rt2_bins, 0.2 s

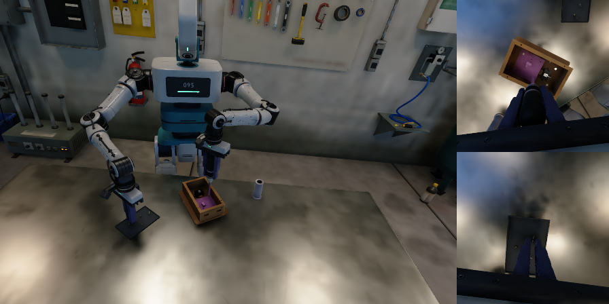R 567 -250 30, 0 0 -100, -75 -66 0, 10. L 488 73 174, -1 -1 -100, -62 -79 1, 34. Base. Camera 1312 -71 855, -80 20 -56, 19 98 9

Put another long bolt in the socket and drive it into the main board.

0 128 128 128 128 128 128 235 128 129 126 128 128 128 207 128 128 128
